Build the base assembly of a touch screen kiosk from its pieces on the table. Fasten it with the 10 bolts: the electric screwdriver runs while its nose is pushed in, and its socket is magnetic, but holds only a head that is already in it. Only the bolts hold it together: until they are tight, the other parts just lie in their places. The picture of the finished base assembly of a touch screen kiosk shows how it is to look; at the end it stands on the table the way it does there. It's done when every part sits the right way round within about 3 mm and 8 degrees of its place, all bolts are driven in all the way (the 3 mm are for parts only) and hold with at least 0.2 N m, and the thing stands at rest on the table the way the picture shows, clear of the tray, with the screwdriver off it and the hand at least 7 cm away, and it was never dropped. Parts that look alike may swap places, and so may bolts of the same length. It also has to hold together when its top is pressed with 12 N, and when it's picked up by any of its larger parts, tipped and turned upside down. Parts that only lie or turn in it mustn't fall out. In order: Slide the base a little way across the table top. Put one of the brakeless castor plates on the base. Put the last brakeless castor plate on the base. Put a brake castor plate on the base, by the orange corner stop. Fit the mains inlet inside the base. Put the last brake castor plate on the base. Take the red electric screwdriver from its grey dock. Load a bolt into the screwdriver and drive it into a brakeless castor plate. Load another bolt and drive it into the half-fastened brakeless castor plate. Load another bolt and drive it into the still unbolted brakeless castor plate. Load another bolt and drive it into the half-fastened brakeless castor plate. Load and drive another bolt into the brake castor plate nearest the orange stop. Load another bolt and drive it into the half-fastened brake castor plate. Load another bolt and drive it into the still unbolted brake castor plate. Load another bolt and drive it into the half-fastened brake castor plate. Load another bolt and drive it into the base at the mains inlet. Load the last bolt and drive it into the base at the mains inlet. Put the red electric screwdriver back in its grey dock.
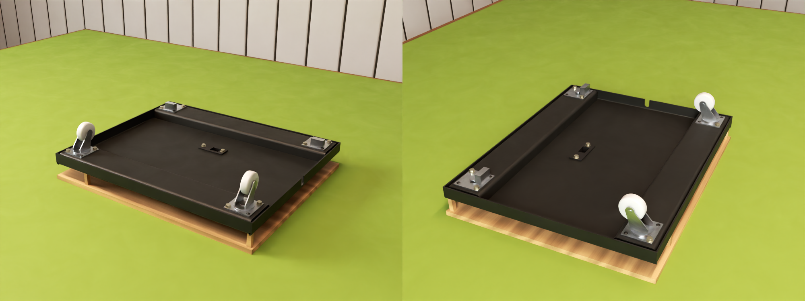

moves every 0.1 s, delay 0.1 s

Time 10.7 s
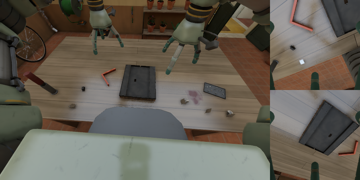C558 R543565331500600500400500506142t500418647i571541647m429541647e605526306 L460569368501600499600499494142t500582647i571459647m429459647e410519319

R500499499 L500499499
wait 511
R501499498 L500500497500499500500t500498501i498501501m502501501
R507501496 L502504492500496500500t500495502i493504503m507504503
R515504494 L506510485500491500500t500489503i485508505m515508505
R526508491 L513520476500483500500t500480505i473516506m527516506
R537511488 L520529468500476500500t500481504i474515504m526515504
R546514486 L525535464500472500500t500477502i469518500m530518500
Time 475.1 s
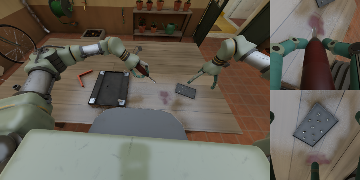C558 R609619346500600499472499404142t500418647i571541647m430541647e632556280 L516606351575564485561423480027t500522645i518489645m482489645e411565323

L559515521488495475500t501476487m522514486
L557517520488495475500t501476487
L554516520488496477500t501476487
L550515519489497479500t501476487
L541510516491498482500t501476487
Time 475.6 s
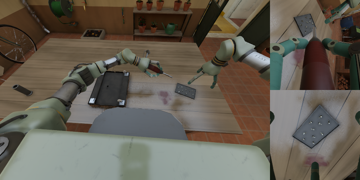C558 R609620347500600500477500403142t500418647i571541647m430541647e631557280 L540612361593532482532405498027t500522645i518489644m482490645e435587322

L530507511493498486500t501476487
L517502505t501476487
Lt501476487
Lt501476487
Lt501476487
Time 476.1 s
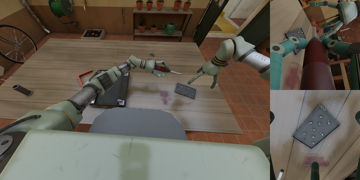C558 R609620347500600500477500403142t500418647i571541647m430541647e631557280 L552616366597513482515401508027t500522645i518489644m482490645e455592319

Lt501476487
Lt501476487
Lt501476487
Lt501476487
Lt501476487
Lt501476487m522513487
Lt501476487
Lt501476487
Lt501476487
Lt501476487
Lt501476487
Lt501476487i473521480
Lt501476487
Lt501476487
Lt501476487
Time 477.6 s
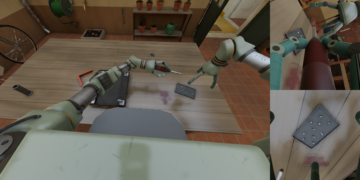C558 R609620347500600500477500403142t500418647i571541647m430541647e631557280 L553616366598513482514401508027t500522645i518489644m482489645e456592319

Lt501476487
Lt501476487
Lt501476487
Lt501476487
Lt501476487
Lt501476487
Lt501476487
Lt501476487
Lt501476487
Lt501476487
Lt501476487
Lt501476487
Lt501476487
Lt501476487
Lt501476487
Lt501476487
Lt501476487
Lt501476487
Lt501476487
Lt501476487
Lt501476487
Lt501476487
Lt501476487
Lt501476487
Lt501476487
Lt501476487
Lt501476487
Lt501476487
Lt501476487
Lt501476487
Lt501476487
Lt501476487
Lt501476487
Lt501476487
Lt501476487
Lt501476487
Lt501476487
Lt501476487
Lt501476487
Lt501476487
Lt501476487m522512487
Lt501476487
Lt501476487
Lt501476487
Lt501476487
Lt501476487
Lt501476487
Lt501476487
Lt501476487
Lt501476487
Lt501476487
Lt501476487
Lt501476487
Lt501476487
Lt501476487
Lt501476487
Lt501476487
Lt501476487
Lt501476487
Lt501476487
Lt501476487
Lt501476487
Lt501476487
Lt501476487
Lt501476487
Lt501476487
Lt501476487
Lt501476487
Lt501476487
Lt501476487
Lt501476487
Lt501476487
Lt501476487
Lt501476487m522513486
Lt501476487
Lt501476487
Lt501476487
Lt501476487
Lt501476487
Lt501476487
Lt501476487
Lt501476487
Lt501476487
Lt501476487
Lt501476487
Lt501476487
Lt501476487
Lt501476487
Lt501476487
Lt501476487
Lt501476487
Lt501476487
Lt501476487
Lt501476487
Lt502476487
Lt502476487
Lt502476487
Lt502476487
Lt502476487
Lt502476487
Lt502476487
Lt502476487
Lt502476487
Lt502476487
Lt502476487
Lt502476487
Lt502476487
Lt502476487
Lt502476487
Lt502476487
Lt502476487
Lt502476487
Lt502476487
Lt502476487
Lt502476487
Lt502476487
Lt502476487
Lt502476487
Lt502476487
Lt502476487
Lt502476487
Lt502476487
Lt502476487
Lt502476487
Lt502476487
Lt502476487
Lt502476487
Lt502476487
Lt502476487
Lt502476487
Lt502476487
Lt502476487
Lt502476487
Lt502476487
Lt502476487
Lt502476487
Lt502476487
Lt502476487
Lt502476487
Lt502476487
Lt502476487
Lt502476487
Lt502476487
Lt502476487
Lt502476487
Lt502476487
Lt502476487
Lt502476487
Lt502476487
Lt502476487
Lt502476487
Lt502476487
Lt502476487
Lt502476487
Lt502476487i474522480
Lt502476487
Lt502476487
Lt502476488i473521481m521513487
Lt502476487
Lt502476487
Lt502476487i473521480
Lt502476487
Lt502476487
Lt502476487
Lt502476487
Lt502476487
Lt502476487
Lt502476487
Lt502476487
Lt502476487
Lt502476487
Lt502476487
Lt502476487
Lt502476487
Lt502476487
Lt502476487
Lt502476487
Lt502476487
Lt502476487
Lt502476487
Lt502476487
Lt502476487
Lt502476487
Lt502476487
Lt502476487
Lt502476487
Lt502476487
Lt502476487
Lt502476487
Lt502476487
Lt502476487
Lt502476487
Lt502476487
Lt502476487
Lt502476487
Lt502476487
Lt502476487
Lt502476487
Lt502476487
Lt502476487
Lt502476487
Lt502476487
Lt502476487
Lt502476487
Lt502476487
Rt500502500i499499500m501499500 Lt502476487
R498499499500498500500t500505501i494497502m506496502 L493495497500500501500t502476487
R498501498500496500500t500514504i482490505m518489505 L486492496501500504500t502476487
R497505497499491500500t500522504i471484505m529483505 L473486493501500508500t502476487
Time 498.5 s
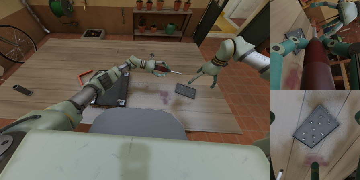C558 R609620347500600500477500403142t500420647i569540647m431540647e631557280 L553615366598513482515401508027t500522645i518489645m482489644e455592319

R496509496499486500500t500528503i463479502m537479502 L461479488502500512500t502476487
R496512495498482500500t500519501i475486500m525486500 L450472484503500515500t502476487
R496514494498480501500t500516498i480488495m520488495 L444468482503500517500t502476487
R496515493498480501500t500516494i483490489m517490489 L443467482504500517500t502476487
R497516493498479501500t500523491i481489487m519489487 L443468483503501518500t502476487
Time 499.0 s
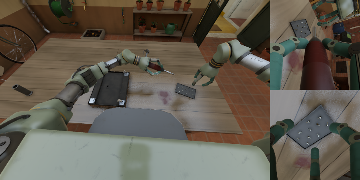C558 R608625346500600498496498400064t500451651i531518651m470518650e631558281 L537608362594529483531405505027t500522645i518489645m482489644e432586322

R497516493499479501500i489493492m511494492 L442470484503501518500t502476487e447449501
R497516494499479502500t500520491i487492490m513493489 L440471484503501518500t502476487
R496517494499479502500t500496497i510506493m489506493 L439472483503501518500t502476487
R496517494498479502500t500495494i507504494m493504494 L438471482503501518500t502476487
R496517494498479502500t500489496i506503498m494503499 L439470482503500519500t502476487
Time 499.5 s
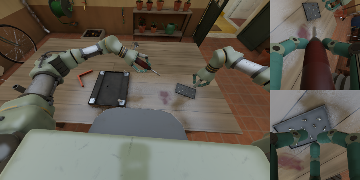C558 R607632344498600495526496404016t500478639i511506635m489506634e631560281 L513598355584553485554416501027t500522645i518489645m482490644e408566321

R497516494498478502500t500501494i498499500m502499500 L440470483504500519500t502476487
R498518493499475502500t500504496i496498500m504498500 L441472482504501519500t502476487
R497521492498471503500t500506498i495498500m505497500 L441474482503501518500t502476487
R497520491498472503500t500505499i496498500m504498500 L441474482503501518500t502476487
R496517493498476503500t500505500 L441473483503500518500t502476487
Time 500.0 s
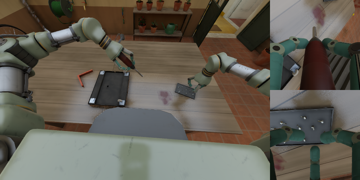C558 R607640341498600492557495418025t500473633i515509633m485509633e630563282 L489587348567573488573432497027t500522645i518489645m482490644e392547314

R497511495499484502500t500507500 L441471484503501519500t502476487
Rt500506500 L441470484503501519500t502476487
R499501498t500506500 L440470484503501519500t502476487e482464475
Rt500501499i499499499m501499499 L439471483503500519500t502476487
Rt500503498i495497497m505497497 L439472483503500519500t502476487
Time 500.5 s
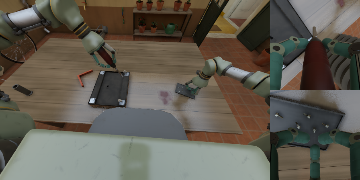C558 R606645340497599489574495433015t500482633i513507633m487507633e629565282 L464577342546588492588453495027t500522645i518490644m482490644e382533304

Rt500506496i491495494m509495494 L441472483503500519500t502476487
Rt500507496i490494493m510495493 L442471483503501519500t502476487
Rt500500501i504502502m496502502 L442471482503501519500t502476487
Rt500498503m494504504 L442470482503501518500t502476487
L443470482503500518500t502476487
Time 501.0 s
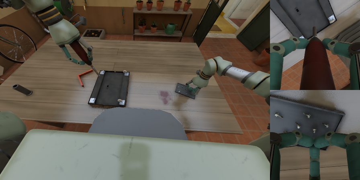C558 R606645340497599489574495433001t500488629i507503629m493503628e629564282 L439566335522598496597478493027t500522645i518490644m482490644e374522291

Ri503502502 L453474485502500515500t502476487
L465479489502500512500t502476487
L479486494501500508500t502476487
Lt502476487
Lt502476487
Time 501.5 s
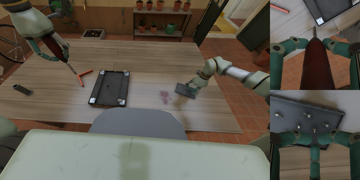C558 R606645340497599489574495433012t500486633i512507633m488507632e630564283 L421558330503600500600497493027t500522645i518490644m482490644e371516282

Lt502476487
Lt502476487
Lt502476487
Lt502476487m522512486
Lt502476487
Lt502476487
Lt502476488i474520481
Lt502476488
L500498498t502476487
